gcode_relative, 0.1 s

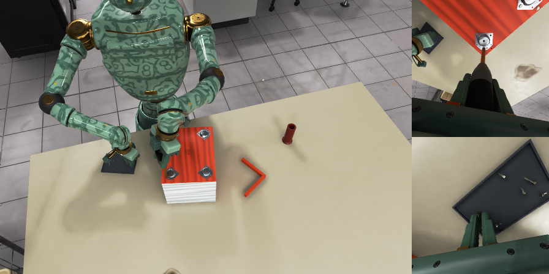R 467 -100 15, 0 0 -100, -58 -81 0, 8. L 652 79 324, 16 -26 -95, 87 49 1, 36. Base. Camera 1204 206 1219, -58 3 -82, 7 100 -2

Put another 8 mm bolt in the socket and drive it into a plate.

T1 G91 G1 X0.0 Y0.0 Z0.0 A0.0 B0.0 C0.0 S8.8
T2 G91 G1 X0.0 Y0.0 Z0.0 A0.0 B0.0 C0.0 S26.2
